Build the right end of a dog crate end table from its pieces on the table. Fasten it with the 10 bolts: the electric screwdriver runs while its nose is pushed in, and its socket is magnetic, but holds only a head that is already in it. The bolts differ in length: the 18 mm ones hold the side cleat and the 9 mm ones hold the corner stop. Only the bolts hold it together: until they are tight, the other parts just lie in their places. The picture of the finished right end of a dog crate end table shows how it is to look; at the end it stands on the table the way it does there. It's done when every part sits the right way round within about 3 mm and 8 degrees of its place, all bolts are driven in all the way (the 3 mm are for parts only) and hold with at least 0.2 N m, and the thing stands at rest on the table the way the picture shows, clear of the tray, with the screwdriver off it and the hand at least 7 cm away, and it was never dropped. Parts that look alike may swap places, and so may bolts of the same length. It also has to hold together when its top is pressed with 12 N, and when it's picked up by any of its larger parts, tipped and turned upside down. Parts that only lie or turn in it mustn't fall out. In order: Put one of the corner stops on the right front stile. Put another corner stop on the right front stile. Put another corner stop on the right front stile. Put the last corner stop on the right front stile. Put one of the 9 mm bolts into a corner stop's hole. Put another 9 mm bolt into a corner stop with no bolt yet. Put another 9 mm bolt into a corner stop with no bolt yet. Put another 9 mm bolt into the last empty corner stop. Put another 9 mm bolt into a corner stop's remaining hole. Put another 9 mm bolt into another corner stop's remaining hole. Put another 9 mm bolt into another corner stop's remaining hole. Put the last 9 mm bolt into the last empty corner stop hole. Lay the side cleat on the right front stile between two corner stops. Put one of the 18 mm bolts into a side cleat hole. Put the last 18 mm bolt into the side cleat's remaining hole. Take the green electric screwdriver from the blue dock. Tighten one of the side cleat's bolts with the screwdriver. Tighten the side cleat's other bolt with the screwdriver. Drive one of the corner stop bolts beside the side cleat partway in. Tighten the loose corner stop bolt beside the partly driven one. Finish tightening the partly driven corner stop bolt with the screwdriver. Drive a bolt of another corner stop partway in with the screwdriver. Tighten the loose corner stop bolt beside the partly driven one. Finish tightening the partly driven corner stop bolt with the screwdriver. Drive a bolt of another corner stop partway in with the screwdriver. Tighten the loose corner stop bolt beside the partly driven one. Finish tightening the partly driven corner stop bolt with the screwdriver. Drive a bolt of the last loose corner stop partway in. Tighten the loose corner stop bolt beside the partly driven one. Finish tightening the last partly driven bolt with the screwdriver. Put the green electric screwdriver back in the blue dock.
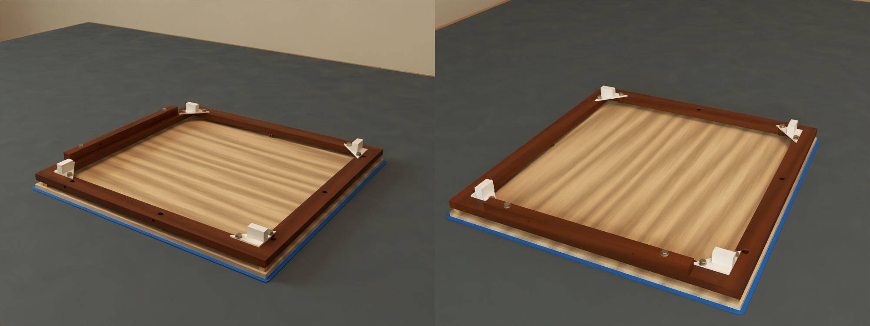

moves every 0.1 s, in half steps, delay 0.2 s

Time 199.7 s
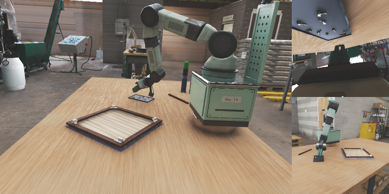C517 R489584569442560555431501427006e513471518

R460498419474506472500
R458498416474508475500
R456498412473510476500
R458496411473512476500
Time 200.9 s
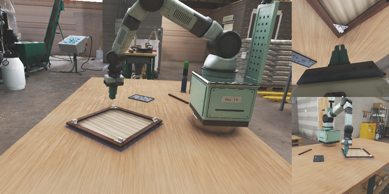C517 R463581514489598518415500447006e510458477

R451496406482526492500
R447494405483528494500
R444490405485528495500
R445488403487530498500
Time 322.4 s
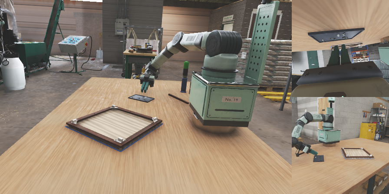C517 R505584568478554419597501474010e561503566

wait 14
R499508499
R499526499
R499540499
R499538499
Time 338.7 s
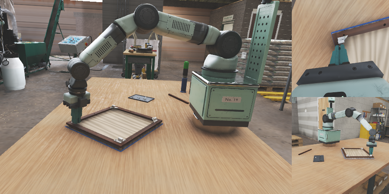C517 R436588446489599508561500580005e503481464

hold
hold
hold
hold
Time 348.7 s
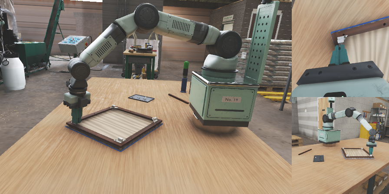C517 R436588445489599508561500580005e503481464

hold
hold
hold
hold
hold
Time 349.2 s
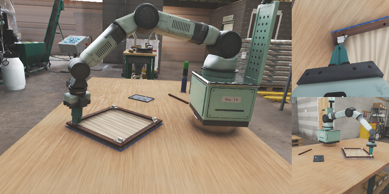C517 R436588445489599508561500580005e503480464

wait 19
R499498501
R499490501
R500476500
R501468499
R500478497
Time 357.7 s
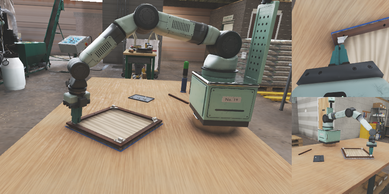C517 R435588446489599508561500580005e503481465

hold
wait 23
R500502500
R500506503
R501508504
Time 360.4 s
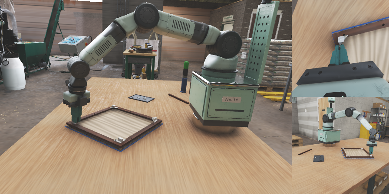C517 R436587445489599508561500580005e503480464

R501508504
hold
R499504501
hold
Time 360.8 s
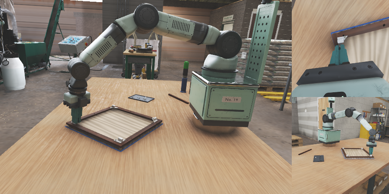C517 R436588446489599508561500580005e503481465

R499504501
hold
R499504501
hold
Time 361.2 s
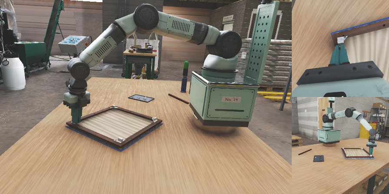C517 R436588446489599508561500580005e503481465

R499504501
hold
hold
hold
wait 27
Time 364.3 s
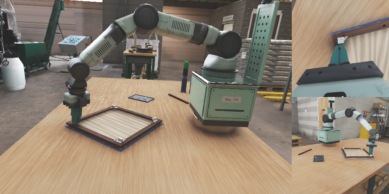C517 R435588446489599508561500580005e503481465

R500504500501500501500
R500504500504500504500
R501504499505500506500
R503502497505500506500
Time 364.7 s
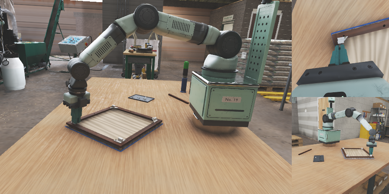C517 R435588446488599509561500580005e503481464

R503502497505500506500
R503502497504500507500
R503502497503500506500
R501502499504500504500
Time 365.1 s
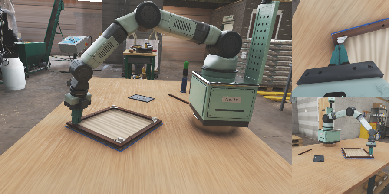C517 R436589446483598513561500580005e504479461

R501504499505500506500
R501504499505500506500
R503504497505500506500
R504506499505500506500
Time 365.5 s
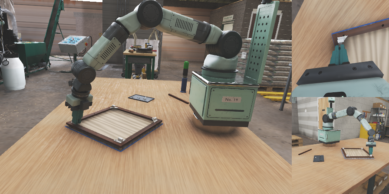C517 R436589446478596517561500580005e505477457

R504506499504500504500
hold
hold
hold
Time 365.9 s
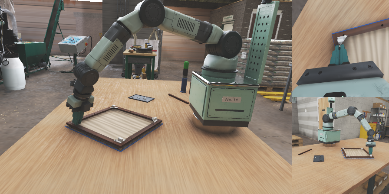C517 R436589445474594520561500580005e507476453

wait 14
R503506500497500497500
R503506500493500493500
R503506500492500488500
R501504501492500488500
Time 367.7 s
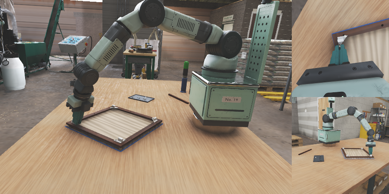C517 R436589445474595519561500580005e507476453

R501504501492500488500
R501504501493500490500
R501504501496500493500
hold
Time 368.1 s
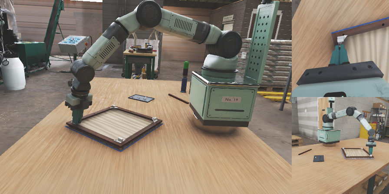C517 R436589445481597514560500580005e505478459

hold
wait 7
R501504501499500499500
R501500501496500496500
R501494501495500494500
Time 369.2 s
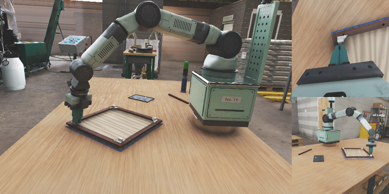C517 R436589446484598512560500580005e504479461

R496490501495500494500
R491490503496500496500
hold
R499500499499500499500
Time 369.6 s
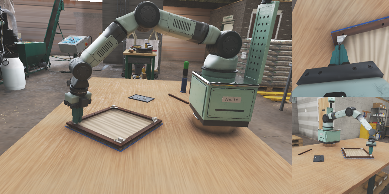C517 R436588446487599509560500580005e503479464

hold
hold
hold
hold
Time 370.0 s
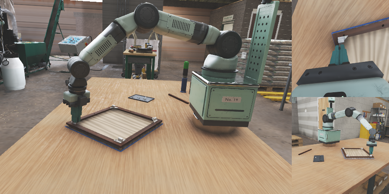C517 R435587446489599508560500580005e503480465

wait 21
R500502500
R499506499
R497508497
R499506496
R499504499
hold
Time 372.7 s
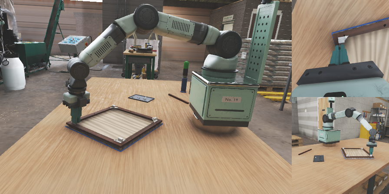C517 R435588445489599508560500580005e503481465

R499504501
R499504501
R499504501
hold
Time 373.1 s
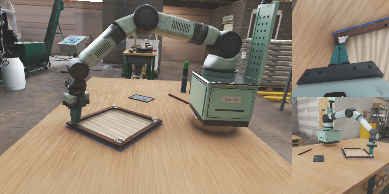C517 R435588445489599508560500580005e503482464

hold
hold
hold
hold
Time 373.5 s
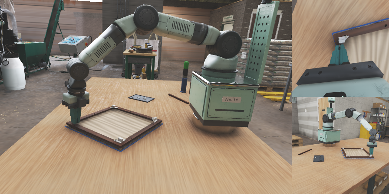C517 R435588445489599508560500580005e503482464

hold
hold
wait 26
R501504501501500501500
R504504502504500504500
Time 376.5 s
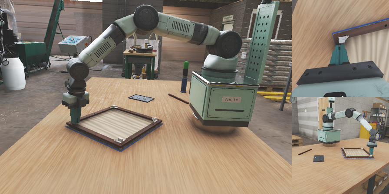C517 R435588445489599508560501580005e503482464

R504504502505500506500
R504504502505500506500
R504502502505500506500
R504502499505502506500
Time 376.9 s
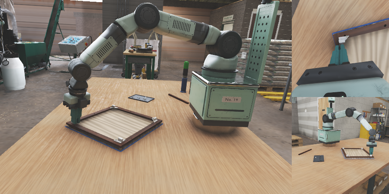C517 R435589445485598511560501580005e503480463

R504502499505502506500
R503502500505500506500
R503504500505500506500
R503504500505500506500
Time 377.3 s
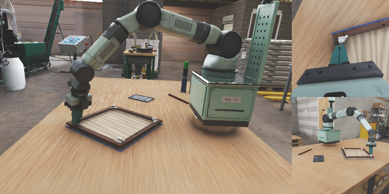C517 R436589445480597515561500579005e505478459

R503504500505500506500e509496472
R503504500505500506500
R503504500504500504500
R501504501
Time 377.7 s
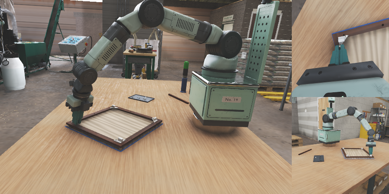C517 R436589445475595519561500579005e506477454

hold
hold
hold
hold
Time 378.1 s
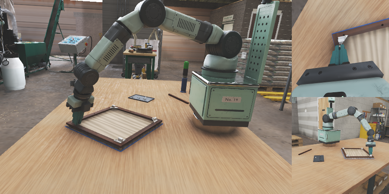C517 R436589445474594520561500579005e507476451

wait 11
R501504501499500499500
R501504501497500494500
R501504501495500491500
R500504503492500488500
R500504503492500488500
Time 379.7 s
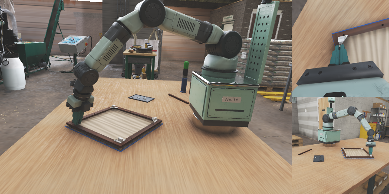C517 R436589445475595519561500579005e507477453

R500504500492500491500
R500504500493500493500
hold
R500506500497500497500
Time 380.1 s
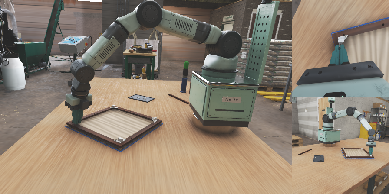C517 R436589446482597514561500579005e505478459

hold
hold
hold
hold
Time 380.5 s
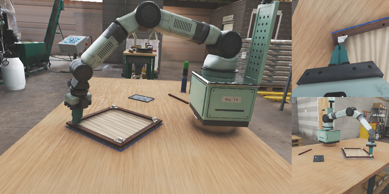C517 R436589446484598512561500579005e504479460

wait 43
R500502500
R500500500
R500494500
R500486500
R500478500
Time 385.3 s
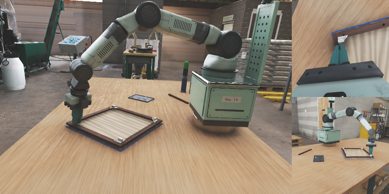C517 R436589446484598512561500580005e504479461

R500474500
R500480500
hold
hold
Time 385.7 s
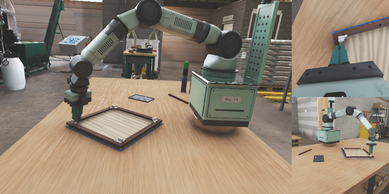C517 R436585445484598512561500580005e505476461

hold
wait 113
R501498501
R507490502497500497500
R517480501495500491500
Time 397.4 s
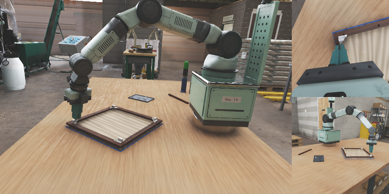C517 R436583445484598512561500579005e505475461

R535484503488500484500
R554496505484500477500
R562502508480500472500
R568502508477500469500
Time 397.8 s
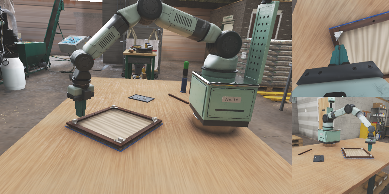C517 R442580446492600505561500579005e505472465

R569500509476500471500
R566500509476500471500
R566500507477500469500
R569502507477500469500
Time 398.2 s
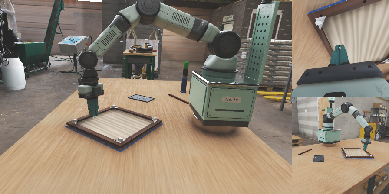C517 R456581448513598489561501579005e505470479

R568502508477500469500
R563498509477502469500
R563498509477502469500
R563498509477500469500
